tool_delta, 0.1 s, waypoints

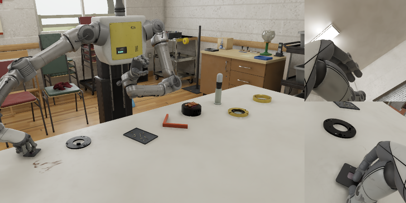R -557 576 943, 9 97 24, 99 -7 -9, 2, tips 18 38 122, 19 64 124, 7 49 68, -11 46 60. L -37 259 1174, 56 0 -83, 0 100 0, 26, tips 15 -30 134, 26 -71 136, 7 -72 135, -11 -43 71. Base. Camera 583, -1 35 94, 100 2 0

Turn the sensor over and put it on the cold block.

R504502488500501501498t500507497i501493497m500500500r500500500 L486500539500500500499t500500500i500500499m500500500r500500500 B500501500
